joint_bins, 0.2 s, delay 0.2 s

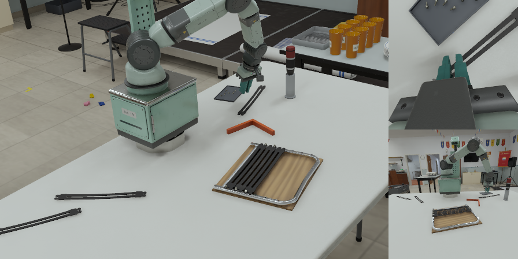R joints -50 60 30 103 -14 25 -85, 70 443 63, -34 8 -94, 25 97 -1, 11. Camera 1361 -1194 1006, -62 63 -47, 74 67 -8

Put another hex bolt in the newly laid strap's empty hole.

121 150 144 96 123 165 99 30
